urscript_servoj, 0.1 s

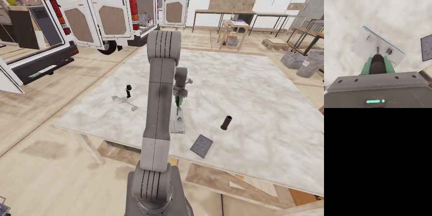R joints 16 45 75 -1 60 -134, 574 -219 158, -1 -1 -100, -88 -47 1, 32. Torso joints 449. Base. Camera -86 -12 736, 73 -10 -68, -13 -99 0
servoj([0.2816, 0.7884, 1.3164, -0.0098, 1.0413, -2.3316])
rq_move(180)
set_torso([0.449])
set_base([0.000, 0.000, 0.0000])

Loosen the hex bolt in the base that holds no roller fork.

servoj([0.2811, 0.7873, 1.3220, -0.0132, 1.0306, -2.3286])
rq_move(255)
